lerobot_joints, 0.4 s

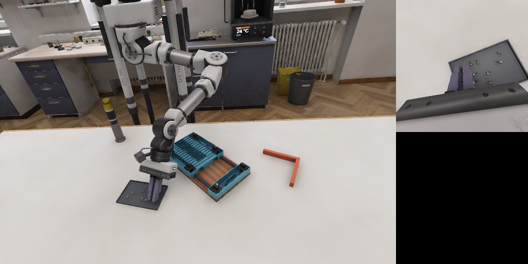R joints -80 82 107 111 117 41 -21, 771 127 19, 57 -21 -79, -35 -94 0, 6. Torso joints 627. Base. Camera 1190 343 573, -81 -9 -58, -6 99 -8
{"j1.pos": -79.9, "j2.pos": 81.7, "j3.pos": 107.4, "j4.pos": 111.3, "j5.pos": 117.3, "j6.pos": 41.0, "j7.pos": -20.9, "grip.pos": 6, "t1.pos": 626.8, "forward.pos": 0.0, "left.pos": 0.0, "turn_left.pos": 0.0}

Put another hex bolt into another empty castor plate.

{"j1.pos": -80.3, "j2.pos": 83.4, "j3.pos": 106.0, "j4.pos": 112.6, "j5.pos": 115.3, "j6.pos": 42.0, "j7.pos": -20.7, "grip.pos": 0, "t1.pos": 626.9, "forward.pos": 0.0, "left.pos": 0.0, "turn_left.pos": 0.0}
